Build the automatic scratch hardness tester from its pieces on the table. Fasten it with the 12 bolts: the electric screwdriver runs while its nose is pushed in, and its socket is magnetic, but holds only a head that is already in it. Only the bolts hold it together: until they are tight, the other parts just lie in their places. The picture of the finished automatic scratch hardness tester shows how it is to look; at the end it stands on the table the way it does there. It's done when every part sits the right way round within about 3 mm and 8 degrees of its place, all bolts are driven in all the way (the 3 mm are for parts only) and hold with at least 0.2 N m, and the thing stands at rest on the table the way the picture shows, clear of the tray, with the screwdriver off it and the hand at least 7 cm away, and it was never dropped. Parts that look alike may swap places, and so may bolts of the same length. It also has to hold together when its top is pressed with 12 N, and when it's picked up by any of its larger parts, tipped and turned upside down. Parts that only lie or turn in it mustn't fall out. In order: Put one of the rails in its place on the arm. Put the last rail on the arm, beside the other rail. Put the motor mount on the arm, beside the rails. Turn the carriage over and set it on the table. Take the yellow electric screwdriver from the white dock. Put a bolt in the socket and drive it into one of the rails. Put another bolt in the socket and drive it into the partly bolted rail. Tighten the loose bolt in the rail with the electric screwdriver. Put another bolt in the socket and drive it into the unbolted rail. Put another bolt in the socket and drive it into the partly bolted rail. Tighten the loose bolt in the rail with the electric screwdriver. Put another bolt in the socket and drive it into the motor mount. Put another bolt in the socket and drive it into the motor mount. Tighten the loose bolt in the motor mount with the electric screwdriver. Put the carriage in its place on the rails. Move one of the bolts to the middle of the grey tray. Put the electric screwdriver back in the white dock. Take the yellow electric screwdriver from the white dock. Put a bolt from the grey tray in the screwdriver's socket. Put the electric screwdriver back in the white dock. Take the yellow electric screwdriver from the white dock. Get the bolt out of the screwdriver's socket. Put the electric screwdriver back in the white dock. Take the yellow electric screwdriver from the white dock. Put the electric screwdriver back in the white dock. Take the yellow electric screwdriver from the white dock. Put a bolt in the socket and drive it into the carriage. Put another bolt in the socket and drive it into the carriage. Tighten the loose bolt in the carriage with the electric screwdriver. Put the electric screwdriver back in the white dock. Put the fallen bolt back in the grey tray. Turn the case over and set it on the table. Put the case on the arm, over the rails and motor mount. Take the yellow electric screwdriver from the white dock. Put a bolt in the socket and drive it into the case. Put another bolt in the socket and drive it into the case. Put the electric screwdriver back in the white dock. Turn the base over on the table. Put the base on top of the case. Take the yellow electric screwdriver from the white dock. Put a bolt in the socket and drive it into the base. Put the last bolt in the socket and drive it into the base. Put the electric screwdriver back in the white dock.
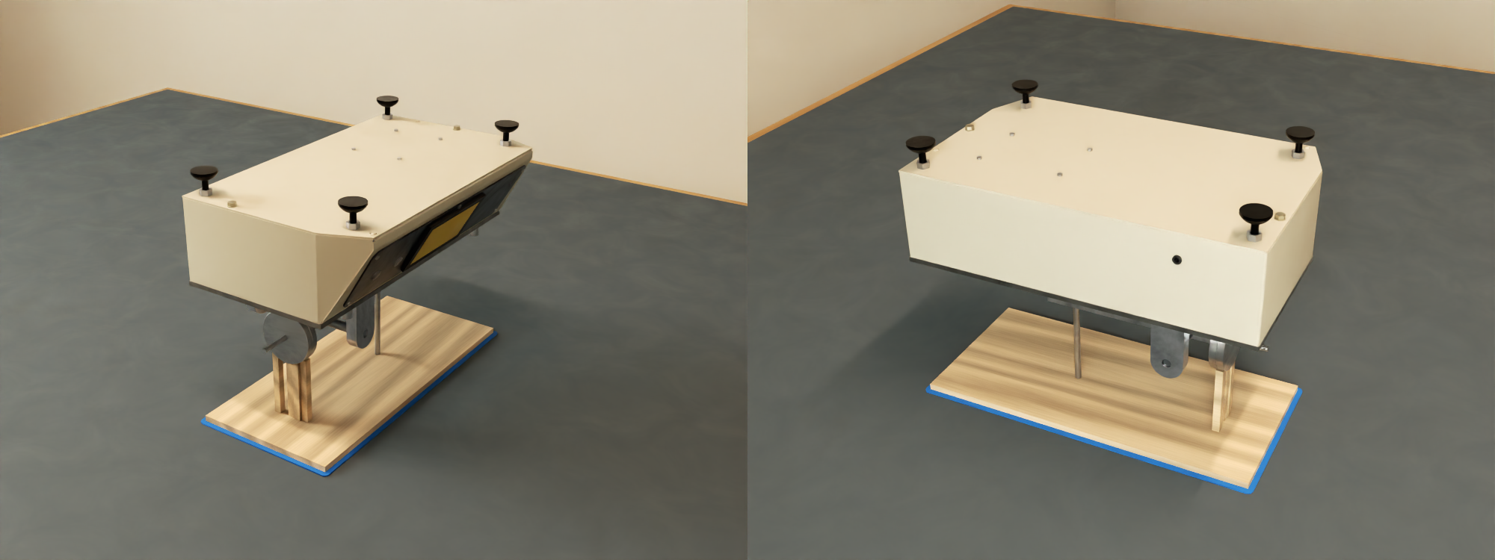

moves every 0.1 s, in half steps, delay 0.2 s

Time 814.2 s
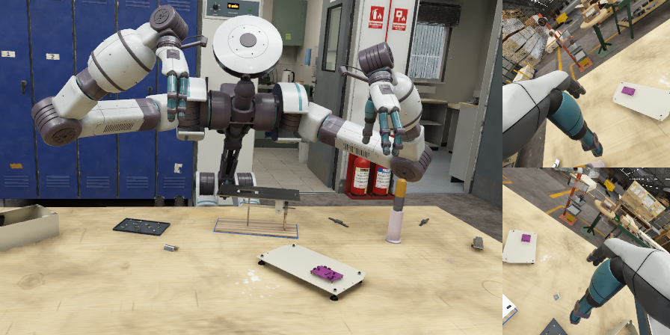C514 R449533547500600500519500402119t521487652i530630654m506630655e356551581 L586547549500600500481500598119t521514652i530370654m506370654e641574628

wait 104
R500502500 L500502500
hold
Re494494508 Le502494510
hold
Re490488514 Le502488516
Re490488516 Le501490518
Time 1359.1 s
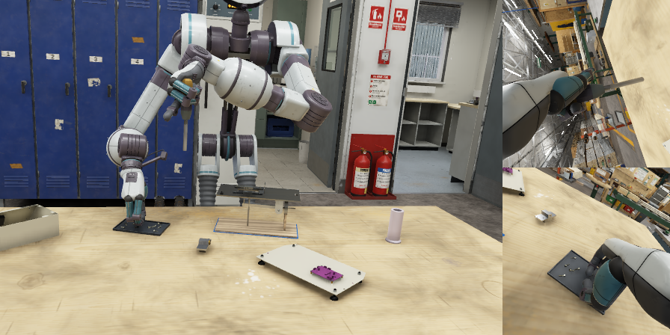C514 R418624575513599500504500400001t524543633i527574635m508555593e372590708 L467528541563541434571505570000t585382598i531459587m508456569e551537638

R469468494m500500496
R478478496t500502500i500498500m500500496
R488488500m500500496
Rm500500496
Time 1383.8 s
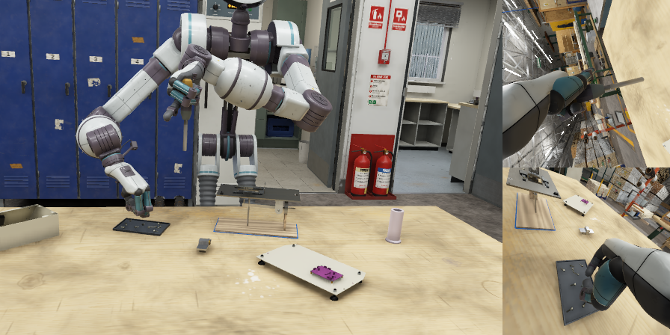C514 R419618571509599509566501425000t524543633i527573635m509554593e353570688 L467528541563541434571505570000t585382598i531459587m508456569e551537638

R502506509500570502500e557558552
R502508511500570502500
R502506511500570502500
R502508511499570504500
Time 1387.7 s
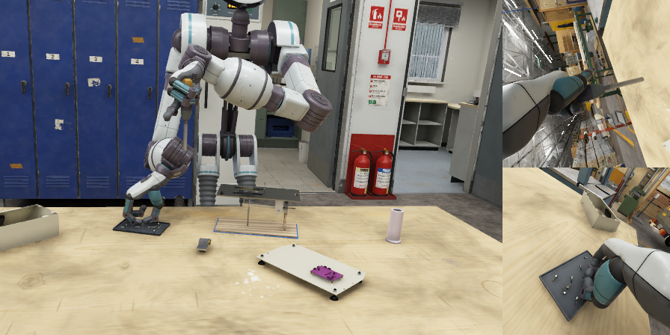C514 R420627578504599489405500468000t524548633i528568635m509554593e409601700 L467528541563541434571505570000t585382598i531459587m508456569e551537638

Rt501503498i501496498m500500497
Rt501504498i501495498m500499496
Ri501496498m500500496
Rt500503499i500497499m500500496
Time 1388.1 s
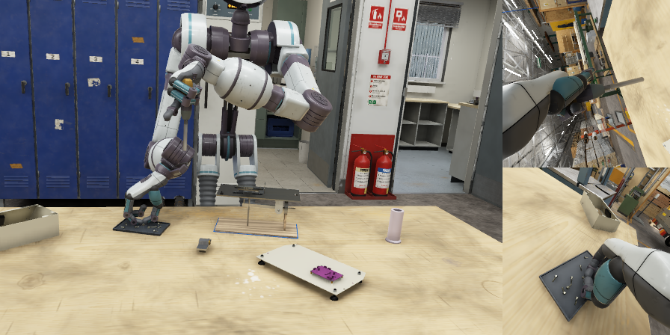C514 R420627578504599489405500468000t524549633i528566635m509554592e409601700 L467528541563541434571505570000t585382598i531459587m508456569e551537638

Rm500500496e601518524
Rm500500496
Rm500500496
Rm500501497
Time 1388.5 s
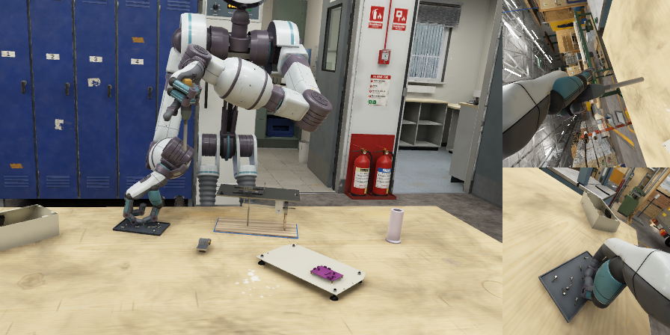C514 R420627577505599489405501468000t524549633i528565635m509554587e416602701 L467528541563541434571505570000t585382598i531459587m508456569e551537638

hold
hold
hold
hold
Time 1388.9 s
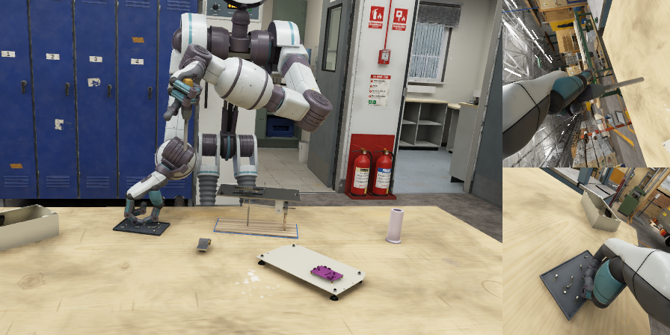C514 R420627578504599489405501468000t524549633i528565635m509555583e422603703 L467528541563541434571505570000t585382598i531459587m508456569e551537638

hold
hold
hold
hold
hold
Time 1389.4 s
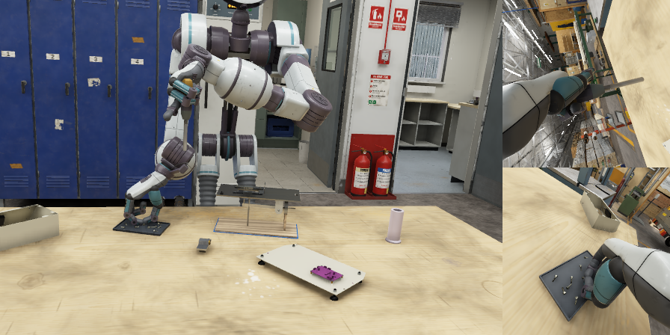C514 R420627578504599489405500468000t524549633i528565635m509555583e422603703 L467528541563541434571505570000t585382598i531459587m508456569e551537638

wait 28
Rt501503498
hold
R500498500
R502490500500498500500t501503499e483498495 L498500500
R505476497500492500500e459494490
R508462491500478500500e434488485
R515452485500464500500e422484483
R522450482500448498500
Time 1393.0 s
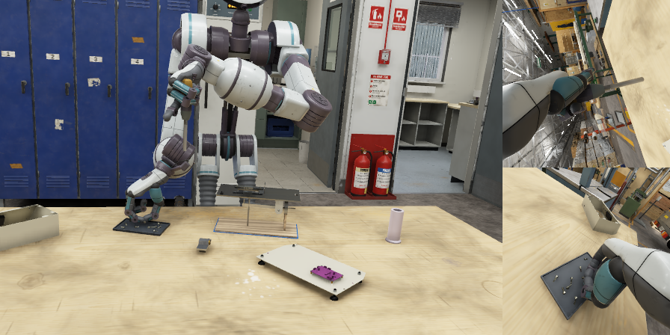C514 R421624577504599489407500464000t524549633i528565636m509555583e418603702 L467528541563541434571505570000t585382598i531459587m508456569e551537638

R527448479500438498500e425482487 L498500500
R527448477500434498500
R527448477499434496500
R527448477496438487500 L498500502
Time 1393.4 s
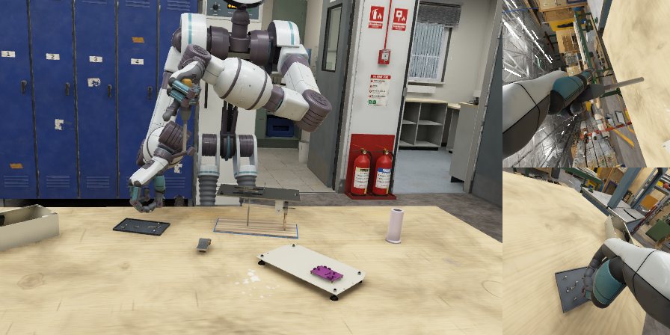C514 R426614573507599491427499431000t524549633i528565636m509555583e402599698 L467528541563541434571505570000t585382598i531459587m508456569e551537638

R527450477492446476500
R527450477489456461500e444478497 L498500502
R525450476490464449500
R521450476491470441500t501504498e473488501 L498498500
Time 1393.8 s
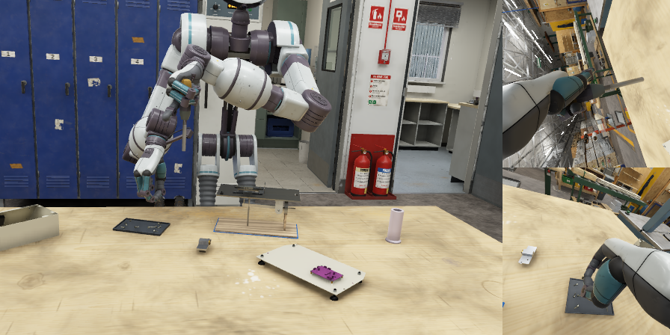C514 R433603568521598494462502408000t524549633i528565636m509555583e390595695 L466528541563541434571505570000t585382598i531459587m508456569e550537638

R524450472494474436500 L498498500
R526450470496474434500i501497498 L498498500
R526454468499474433500 L498500500
R525456468503476433500
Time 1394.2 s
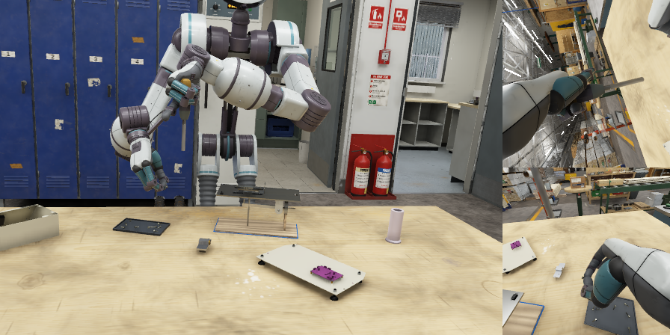C514 R440592563559581498485509402000t524549633i528565635m509555583e383592693 L466528541563541434571505570000t585382598i531459587m508456569e550537638

R524456470505476434500
R526454470508476436500 L498498502
R528458471510476439500e561498438
R528462471513476441500
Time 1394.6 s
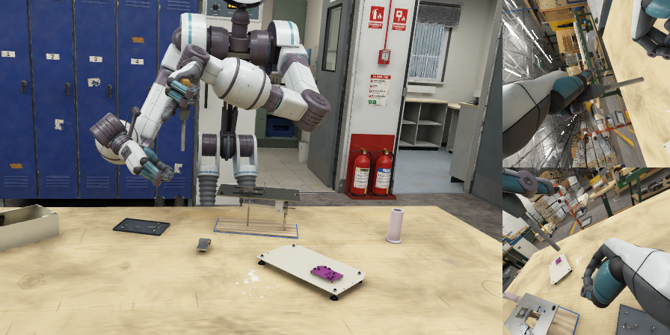C514 R446581558588546514509513401000t524550633i528565635m509555583e388591686 L466528541563541434571505570000t585382598i531459587m508456569e550537638

R527470475514478450500 L500500500
R522476482509484465500
R512484490506492479500
R505492497
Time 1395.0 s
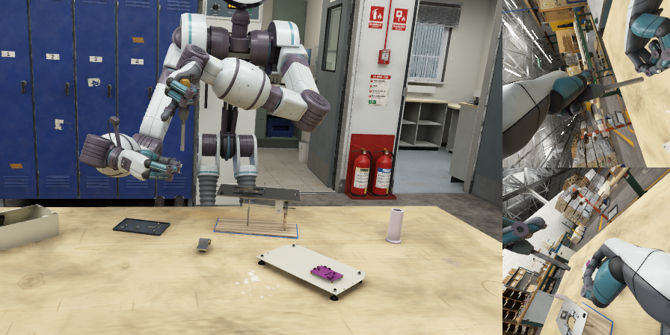C514 R452572553595508532530514406000t524550633i528565635m509555583e400590673 L465528541563541434571505570000t585382598i531459587m508456569e549537638

hold
hold
hold
L500500500
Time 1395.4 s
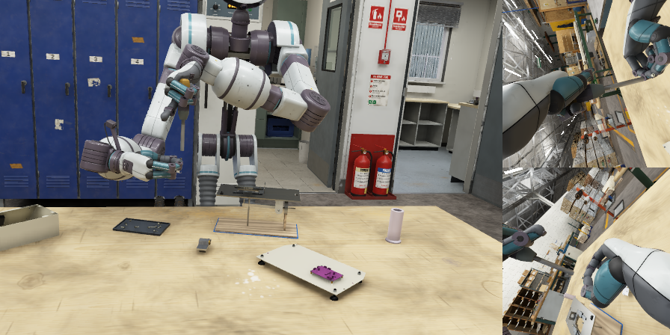C514 R453570552594501534533514407000t524550633i528565635m509555583e403589670 L465528541563541434571505570000t585382598i531459587m508456569e549537638

hold
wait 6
Ri500497499
hold
hold
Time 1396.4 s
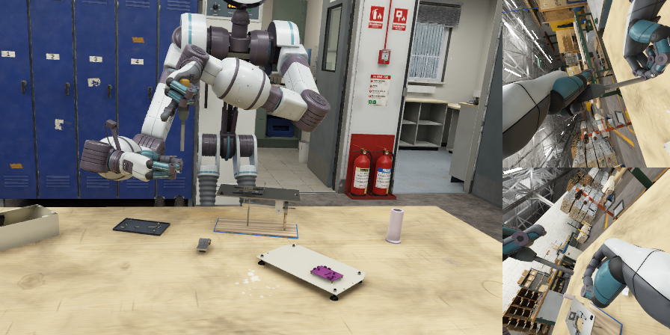C514 R453571552594502534533514407000t524550633i528565635m509555583e403589670 L465528541563541434571505570000t585382598i531459587m508456569e549537638

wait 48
R500498500m500500501
R500494500m500500502
R500488500
R502482500m500500502
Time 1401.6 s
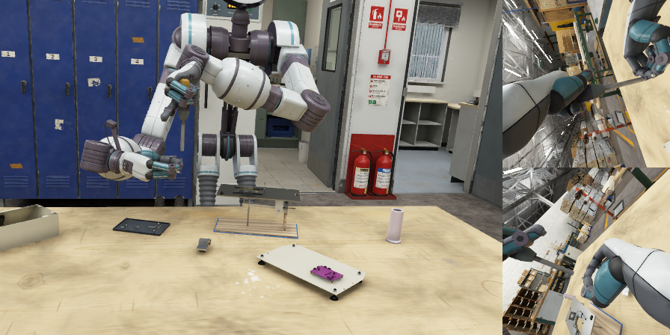C514 R453570552594502534533514407000t524550633i528564635m509555583e403589670 L465528541563541434571505570000t585382598i531459587m508456569e549537638

R502480498
R502482498
R500486500m500500501
R500490500
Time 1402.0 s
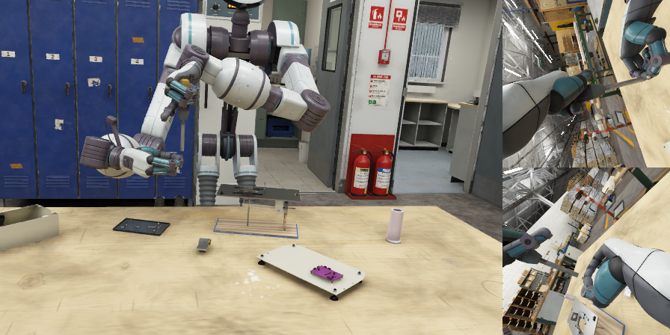C514 R454567552594502534533514407000t524550633i528564635m509555585e403588669 L465528541563541434571505570000t585382598i531459587m508456569e549537638

hold
R500494498
hold
hold
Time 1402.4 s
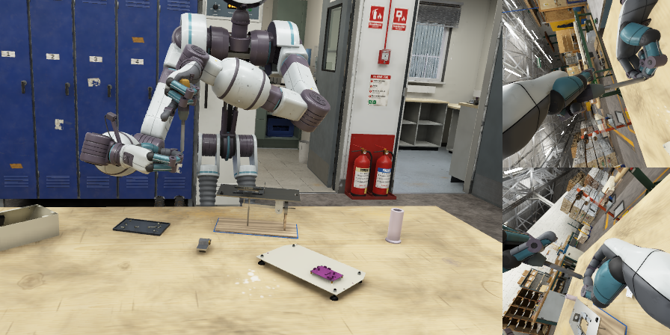C514 R454565552594502534533514407000t524550633i528564635m509555586e402588669 L465528541563541434571505570000t585382598i531459587m508456569e549537638

R500498502
hold
R499498504
R499498504
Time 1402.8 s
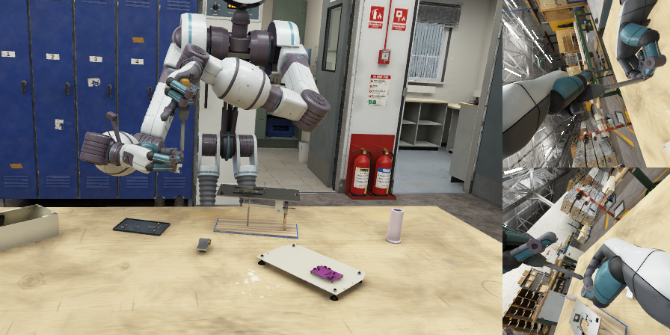C514 R454565552594502534533514407000t524550633i528564635m509555586e402588669 L465528541563542434571505570000t585382598i531459587m508456569e549537638

R499498504
R502498502
R502500498
R503500496
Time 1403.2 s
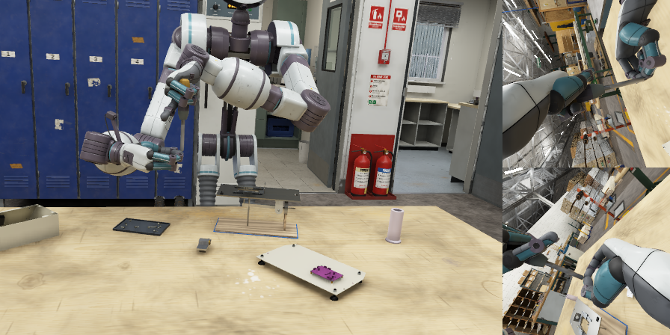C514 R454564552594502534533514407000t524550633i528565635m509555586e402588669 L465528541563542434571505570000t585382598i531459587m508456569e549537638

hold
R500500498
R498498498
hold
